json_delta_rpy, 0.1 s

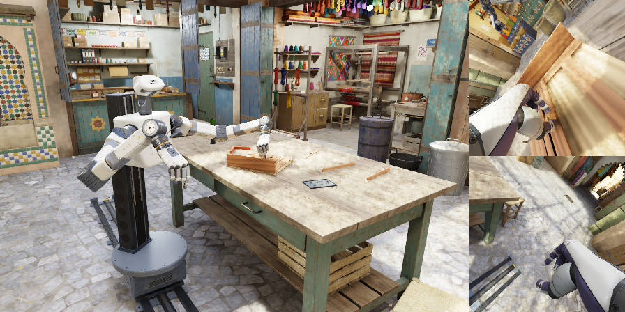R 561 -460 183, 0 0 -100, 97 -26 0, 21, tips 15 22 125, 15 72 125, 7 43 75, -10 40 66, -21 39 59. L 588 417 47, 26 -3 -97, 11 99 0, 6, tips 15 -31 124, 16 -59 126, 7 -45 64, -10 -43 57, -21 -42 52. Base. Camera 1191 -1384 609, -39 88 -28, 91 41 -1

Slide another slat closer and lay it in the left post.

{"left": {"position": {"x": 0.0, "y": 0.0, "z": -1.1}, "rotation": {"roll": 0.0, "pitch": 0.0, "yaw": -0.5}, "grip": 0.00}}
